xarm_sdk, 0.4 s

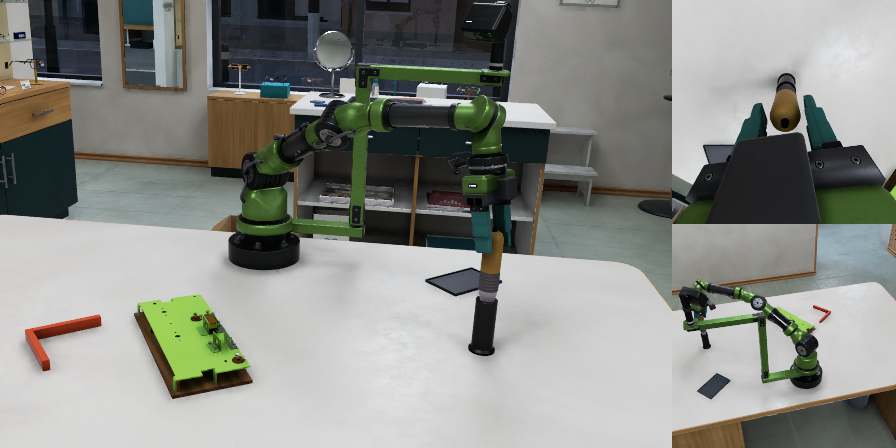R 377 489 207, 13 16 -98, 79 -62 0, 48. Camera 1586 345 612, -95 -10 -31, -12 99 4
arm.set_servo_cartesian([377.4, 489.0, 207.5, 179.8, -11.9, 51.9])
arm.set_gripper_position(436)

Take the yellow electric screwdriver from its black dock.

arm.set_servo_cartesian([380.3, 491.5, 192.2, 179.9, -12.1, 51.9])
